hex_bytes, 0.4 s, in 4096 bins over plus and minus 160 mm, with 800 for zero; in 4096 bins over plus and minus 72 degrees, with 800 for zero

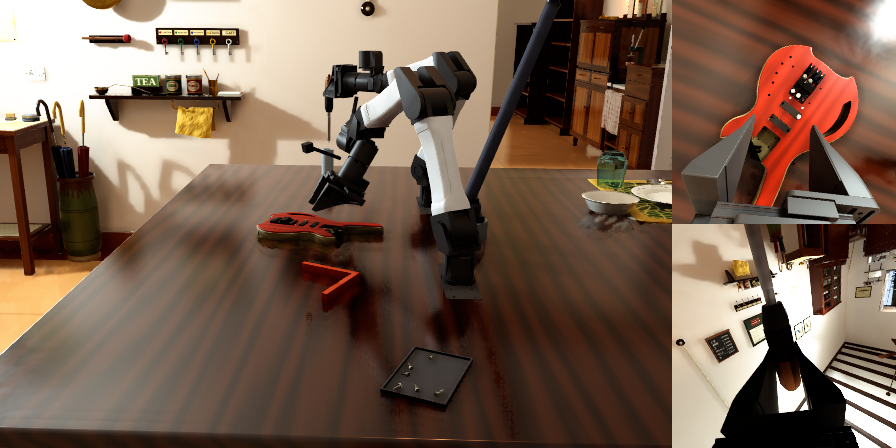R -21 215 2190, -71 2 71, -71 0 -71, 27. L -51 423 1603, -49 87 -9, -14 3 99, 72. Camera 1262, 0 28 96, 100 -1 0

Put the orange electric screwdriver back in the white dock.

86580682C8058017FFC818008008008008008000AD
